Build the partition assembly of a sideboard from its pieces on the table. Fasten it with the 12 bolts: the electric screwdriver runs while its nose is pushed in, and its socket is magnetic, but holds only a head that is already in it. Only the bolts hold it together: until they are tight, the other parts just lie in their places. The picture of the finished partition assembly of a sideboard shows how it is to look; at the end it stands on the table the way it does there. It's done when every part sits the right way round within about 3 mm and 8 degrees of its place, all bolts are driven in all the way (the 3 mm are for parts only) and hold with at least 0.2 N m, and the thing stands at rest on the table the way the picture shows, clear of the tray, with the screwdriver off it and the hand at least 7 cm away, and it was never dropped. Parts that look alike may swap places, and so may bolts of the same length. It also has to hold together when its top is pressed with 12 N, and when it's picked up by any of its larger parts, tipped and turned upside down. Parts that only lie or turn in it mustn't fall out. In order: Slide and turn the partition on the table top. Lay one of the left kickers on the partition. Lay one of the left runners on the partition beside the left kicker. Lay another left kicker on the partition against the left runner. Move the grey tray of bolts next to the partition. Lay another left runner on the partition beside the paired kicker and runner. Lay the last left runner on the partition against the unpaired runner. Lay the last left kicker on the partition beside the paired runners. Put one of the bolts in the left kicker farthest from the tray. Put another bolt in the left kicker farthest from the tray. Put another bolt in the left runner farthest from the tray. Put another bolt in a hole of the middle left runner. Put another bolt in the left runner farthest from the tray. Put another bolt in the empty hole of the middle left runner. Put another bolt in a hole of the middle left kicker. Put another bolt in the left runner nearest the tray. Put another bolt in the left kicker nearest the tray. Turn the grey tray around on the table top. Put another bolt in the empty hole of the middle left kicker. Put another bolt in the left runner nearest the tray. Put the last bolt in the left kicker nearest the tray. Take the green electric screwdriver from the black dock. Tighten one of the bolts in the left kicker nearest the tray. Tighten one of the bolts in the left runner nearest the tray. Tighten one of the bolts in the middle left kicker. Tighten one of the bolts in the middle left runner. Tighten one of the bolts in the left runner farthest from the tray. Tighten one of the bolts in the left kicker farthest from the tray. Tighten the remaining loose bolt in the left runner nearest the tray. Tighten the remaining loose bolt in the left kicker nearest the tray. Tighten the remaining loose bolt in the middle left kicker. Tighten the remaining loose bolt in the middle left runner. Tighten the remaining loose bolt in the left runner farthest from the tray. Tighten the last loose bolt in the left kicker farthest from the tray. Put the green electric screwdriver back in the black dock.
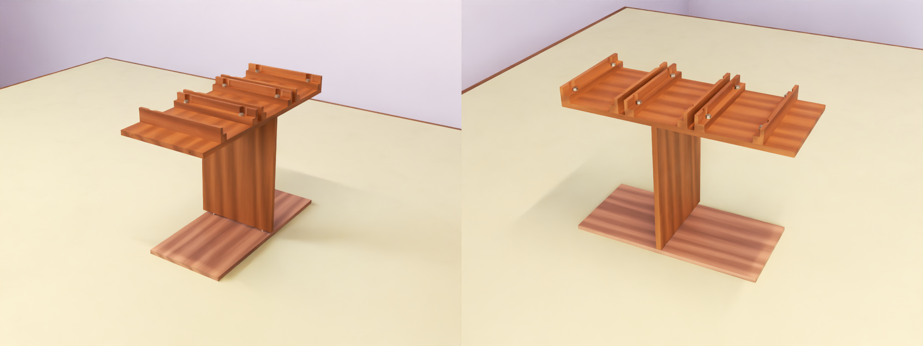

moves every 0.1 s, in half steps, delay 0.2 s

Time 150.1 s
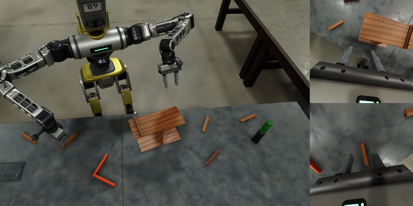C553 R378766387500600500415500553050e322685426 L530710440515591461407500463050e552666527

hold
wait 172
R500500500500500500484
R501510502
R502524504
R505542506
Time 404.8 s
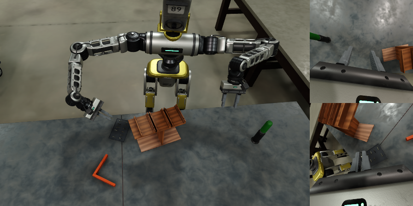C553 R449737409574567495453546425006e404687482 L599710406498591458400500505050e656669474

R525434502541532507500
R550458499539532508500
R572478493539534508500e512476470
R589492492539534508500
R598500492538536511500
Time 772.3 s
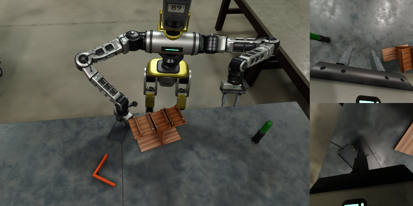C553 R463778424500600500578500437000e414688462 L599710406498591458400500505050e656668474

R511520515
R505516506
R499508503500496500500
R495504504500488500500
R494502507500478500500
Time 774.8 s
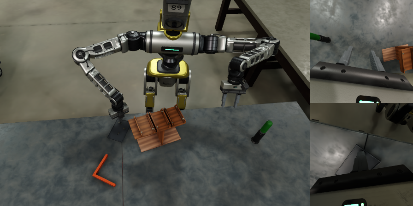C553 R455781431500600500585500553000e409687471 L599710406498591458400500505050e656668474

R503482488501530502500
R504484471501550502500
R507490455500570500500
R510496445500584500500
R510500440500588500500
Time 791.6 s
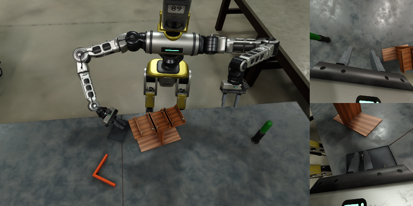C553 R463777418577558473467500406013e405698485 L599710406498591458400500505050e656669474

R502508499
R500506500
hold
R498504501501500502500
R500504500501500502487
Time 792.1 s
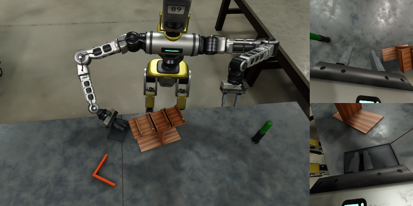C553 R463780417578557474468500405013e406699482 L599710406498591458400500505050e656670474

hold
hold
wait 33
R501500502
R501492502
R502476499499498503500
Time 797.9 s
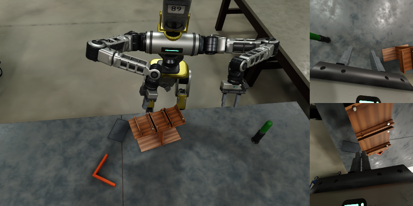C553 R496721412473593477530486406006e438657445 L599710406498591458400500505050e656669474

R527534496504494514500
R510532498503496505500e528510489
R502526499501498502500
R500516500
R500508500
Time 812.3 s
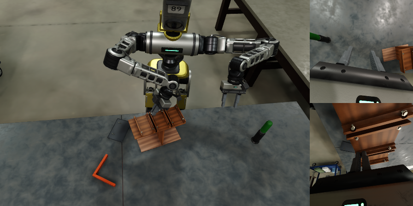C553 R504732410459589480537496407006e460660435 L599710406498591458400500505050e656669474

R500500500
hold
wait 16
R500502500
R500504500
hold
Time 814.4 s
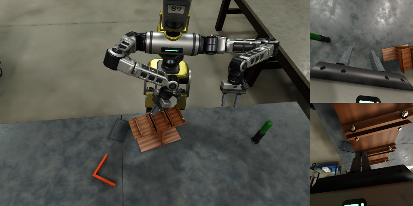C553 R504732410459589480537496407006e460660435 L599710406498591458400500505050e656669474

R500500500500500500514
R500500500500500500507
hold
hold
hold
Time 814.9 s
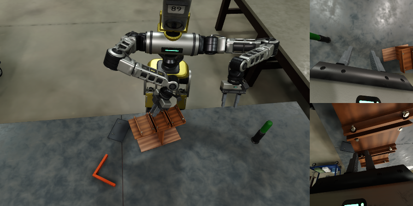C553 R504732410459589480537496407017e460660435 L599710406498591458400500505050e656669474

R500496500
R498492501
R498480501500502500500
R496468500499502498500
R484460499497504493500
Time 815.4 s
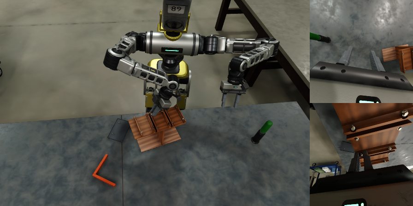C553 R504732410459589480537496407013e460659435 L599710406498591458400500505050e656669474

R466460498493506486500
R441472497490510474500
R419486496487514467513
R408496497486516460500
R403502497487516458500
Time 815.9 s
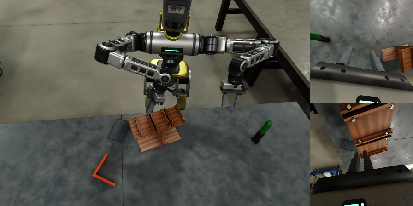C553 R497722410468592477531487406013e446656441 L599710406498591458400500505050e656669474

R403504495489518457500
R405506491490518456500
R416514491492518455500
R428522496495518456500
R445542499497518455500
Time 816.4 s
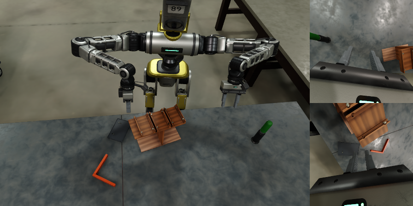C553 R471723409502595468506468405026e412669469 L599710406498591458400500505050e656669474

R461562496499516456500
R471578498501514455500
R476586500503514454500
R475592503507514453500
R474594501508512452500
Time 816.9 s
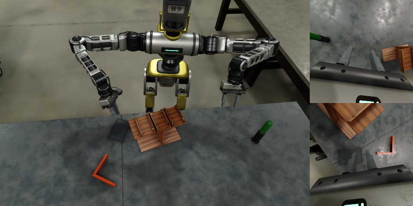C553 R457736408536586463478470407026e402682491 L599710406498591458400500505050e656669474

R473594499507512455500
R475592498507510459500
R479582499506508466500e511528457
R483570497505506473500
R486554498502504481500
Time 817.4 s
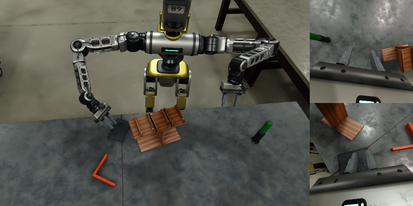C553 R450762408565566463458491410026e403689490 L599710406498591458400500505050e656669474

R491536500
R496518500501500497500
hold
hold
hold
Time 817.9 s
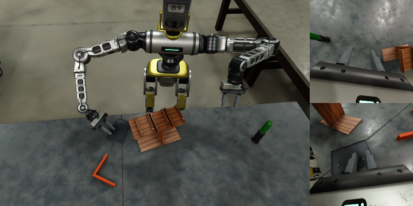C553 R447775408573557463455500411026e405696483 L599710406498591458400500505050e656668474

hold
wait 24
R500502500500498500487
R500506500500490500500
R501512502500484500500
R501516502500478500500
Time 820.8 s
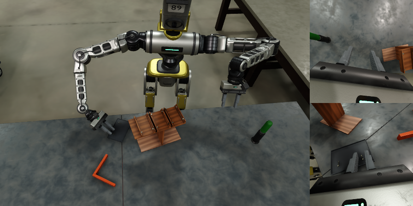C553 R447775408574557464456500410013e405696482 L599710406498591458400500505050e656668474

R501516502500478500500
R500514500500488500500
R500510500500496500500
R500508500
R499506498
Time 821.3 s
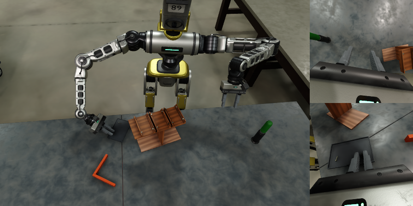C553 R447779408578557476470500405013e408700476 L599710406498591458400500505050e656668474

R499504498
hold
hold
R501500502500500500487
hold
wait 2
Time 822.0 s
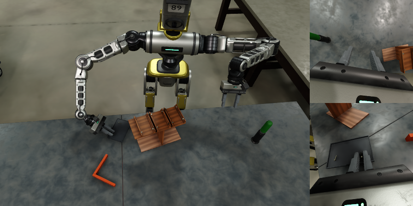C553 R447780408579557476471500404013e409701475 L599710406498591458400500505050e656668474

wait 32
R502492499
R502482499503502501500
R502460499511506499500
R504440500522512499500
R510422502537522498500
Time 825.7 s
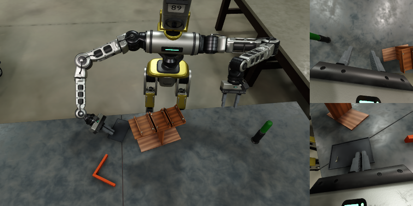C553 R447777408578558476469502405006e408700476 L599710406498591458400500505050e656668474

R515410504550530499500
R520408504559536499500
R524410504564540499500e494456511
R526412503566544500500 Le500500500
R524414500565546503500e501464497
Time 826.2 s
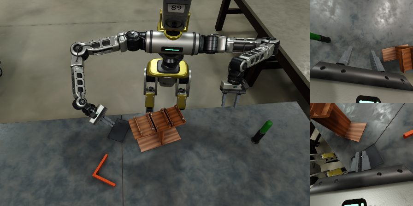C553 R451754409573566482447539425006e404688483 L599710406498591458400500505050e656668474

R523412498562548506500 Le500506500
R525406497561550507500e507458486
R528414503561552507500
R535420504557552509500
R547444502556552511500
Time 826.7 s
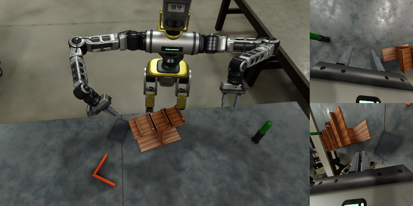C553 R457730408564576493424563487006e404678482 L599710406498591458400500505050e656668474

R557464495554554512500e527454454
R572486493553556515500
R585500493551558516500
R593506496550558517500
R592510499546558518500
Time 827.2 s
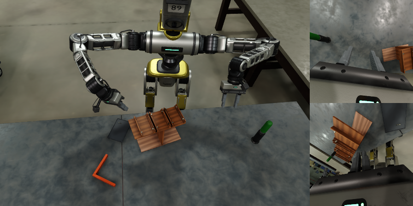C553 R473719408554584505428542555006e410666472 L599710406498591458400500505050e656669474

R580516500540554519500
R562524500534544515500e548488451
R539530497522530510500
R522536499511518506500
R509530500
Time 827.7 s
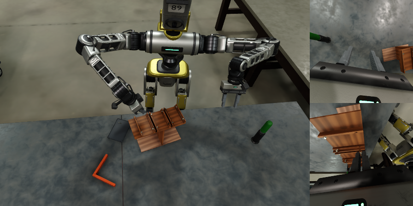C553 R494724407544589514460505592006e425657455 L599710406498591458400500505050e656669474

R504520500
R502510499500500500500
R500504500
hold
hold
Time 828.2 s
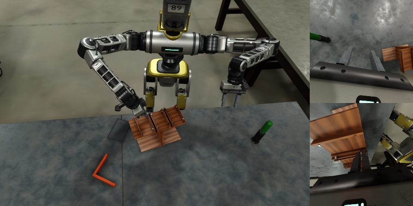C553 R496730407543589515466501594006e428659452 L599710406498591458400500505050e656669474

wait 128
R500504500
R502506499
R500508500
R500506500
R500504500
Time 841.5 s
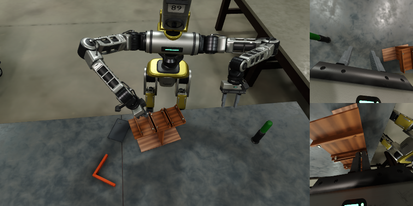C553 R496730407543589515465501594006e428659452 L599710406498591458400500505050e656669474

R500504500
R500504500
R500504500
hold
hold
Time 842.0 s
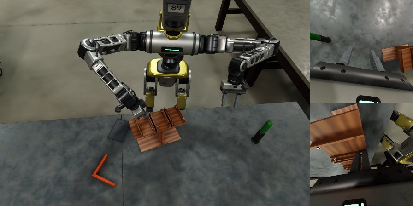C553 R496732407543589515466501594006e428660451 L599710406498591458400500505050e656669474

hold
hold
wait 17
R500502500
hold
R498502501
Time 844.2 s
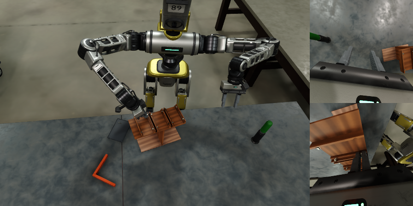C553 R496732407543589515466501594006e428660451 L599710406498591458400500505050e656669474

R498502501500500500515
R500502500500500500507
hold
hold
hold
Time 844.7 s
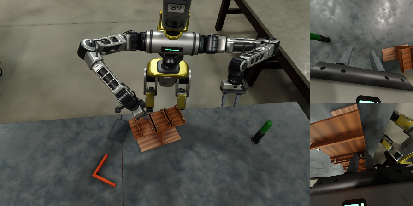C553 R496732407543589515465501594013e428660451 L599710406498591458400500505050e656669474

R500496500
R503492501
R501482502
R496470502500498500500
R486464507492490497500
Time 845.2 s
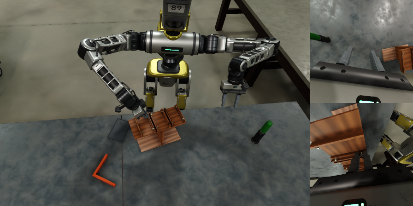C553 R496731407543589515466501594013e428660451 L599710406498591458400500505050e656669474

R474462515483480492500
R456468523474468488500
R440478528464456484500
R429488533457448483500
R423494538452444483513
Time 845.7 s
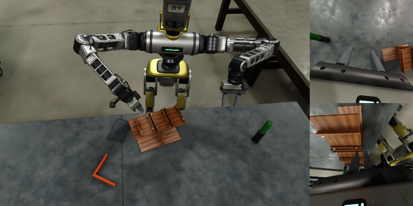C553 R488722411547588510449518584013e420659460 L599710406498591458400500505050e656669474

R427500538449442484500
R432508534445444486500
R444524526444444489500
R456544523443446491500
R467562515442448494500
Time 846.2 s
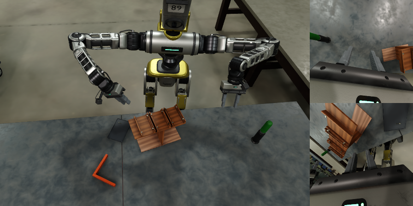C553 R469722421558581495423557530026e404674485 L599710406498591458400500505050e656669474

R478574510440448495500
R484582508439450497500
R483584506438454500500
R482582504439458502500
R484576503442460503500
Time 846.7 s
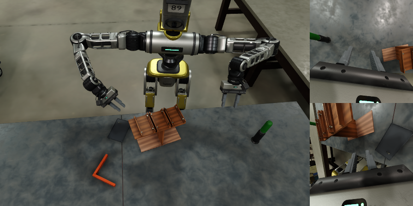C553 R462741424567572483429557459026e401684499 L599710406498591458400500505050e656669474

R484574503443462505500
R484574503443466505500
R485572505447468505500e502516481
R486570507457474507500
R490564507467482504500
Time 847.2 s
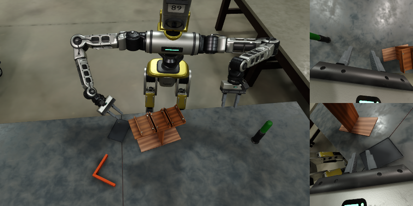C553 R458762426573561471450520416026e401686499 L599710406498591458400500505050e656669474

R492546506479490503500e505518482
R494530505492494502500
R497514504
hold
hold
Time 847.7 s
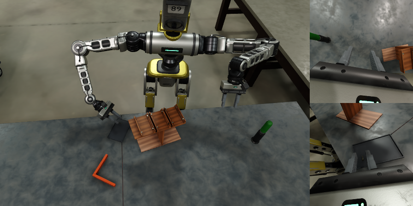C553 R455775427576557468461500408026e402691493 L599710406498591458400500505050e656669474

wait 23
R500502500500500500487
R498506501
R498510501
R499514503500502500500
R498516501
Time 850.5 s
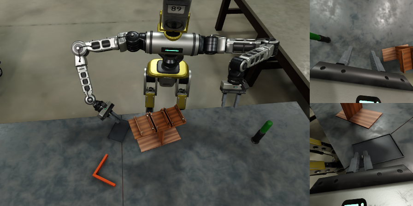C553 R455776427576557468461500408013e402691493 L599710406498591458400500505050e656669474

R498516501
R500512500
R500508500
R500504500
hold
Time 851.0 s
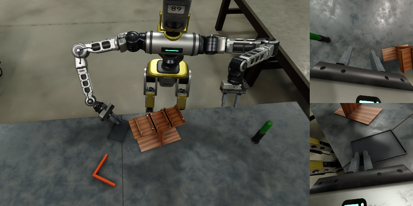C553 R455779428575557468460500408013e403693491 L599710406498591458400500505050e656669474

hold
R500502500500500500487
hold
hold
hold
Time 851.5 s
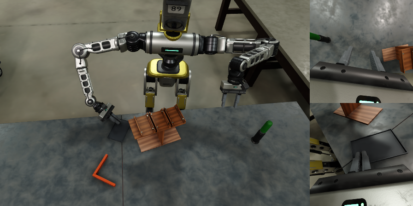C553 R455780428575557467460500408006e403693491 L599710406498591458400500505050e656669474

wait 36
R500500500
R500492500
R500478500499500503500
R500460500497500508500
R502446499496498515500
R507434497494494525500
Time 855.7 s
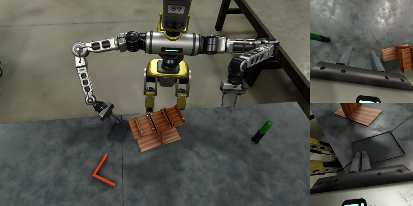C553 R455777428574558467460499408006e402692492 L599710406498591458400500505050e656669474

R510428493492492530500
R513424490492492535500
R513420490492492539500
R511416486492490544500
R508414485494490545500
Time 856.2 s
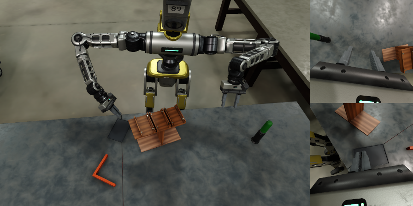C553 R457757426559574467469483407006e401687505 L599710406498591458400500505050e656669474

R507416486495488546500
R506416489497486546500
R508418489499486545500
R513422490501486546500e510466418
R521434484503484545500
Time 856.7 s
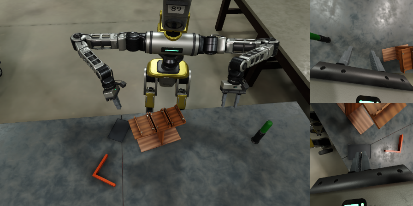C553 R459734423527591467490469405006e401685500 L599710406498591458400500505050e656669474

R534452473506484546500
R549474464508484545500e559446366
R560490454510484544500
R563502451511484543500
R564508453513484542500
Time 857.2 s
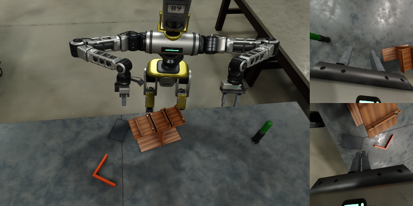C553 R469720415490596473517475405006e410673471 L599710406498591458400500505050e656669474

R557514460511484537500
R546522470509488529500
R528528480507492521500
R515534489505494511500
R506530495502498504500
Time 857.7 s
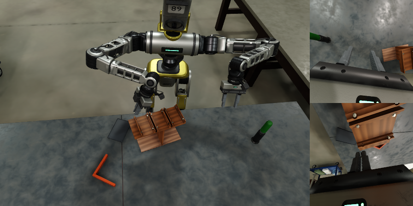C553 R483724405461590480534494406006e436666443 L599710406498591458400500505050e656669474

R501522497
R502512499
hold
R500500500
hold
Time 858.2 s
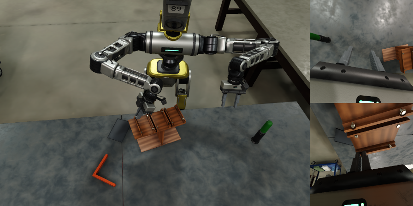C553 R484730403458589481536497407006e441669439 L599710406498591458400500505050e656669474

hold
R500500500
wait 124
R499502498500498500500
R499506498
R499508498
R499506498
R500504500
R500504500
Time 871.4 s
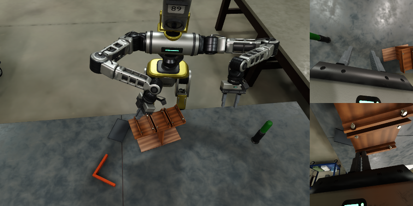C553 R484731403458589481536497407006e441669439 L599710406498591458400500505050e656669474

hold
R500506500
hold
hold
hold
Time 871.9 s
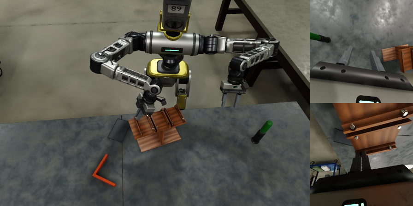C553 R484731403458589480536497407006e441669439 L599710406498591458400500505050e656669474

hold
hold
hold
hold
hold
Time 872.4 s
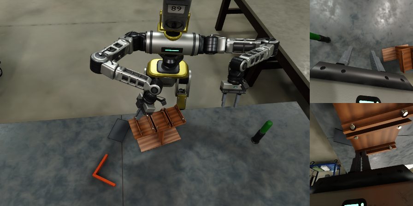C553 R484731403458589480536497407006e441669439 L599710406498591458400500505050e656669474

hold
hold
hold
hold
hold
hold
